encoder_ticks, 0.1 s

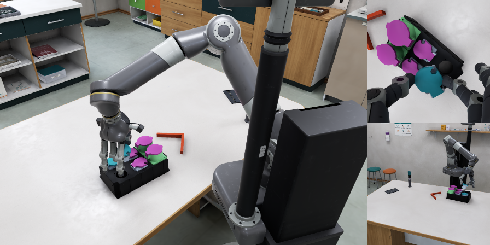R joints -20 38 60 101 -74 84 -75, 352 449 175, 21 -13 -97, -82 51 -25, 50, tips 0 -38 176, 30 95 176, 0 35 178, -30 95 176. Torso joints 680. Base. Camera -562 485 915, 79 -23 -57, -28 -96 1
1818,2485,2730,3202,1202,3007,1200,50,0,-38,176,30,95,176,0,35,178,-30,95,176,680,0,0,2048

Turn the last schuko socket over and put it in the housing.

1813,2486,2748,3246,1179,2953,1133,35,0,-24,173,30,95,176,0,14,172,-30,95,176,680,0,0,2048
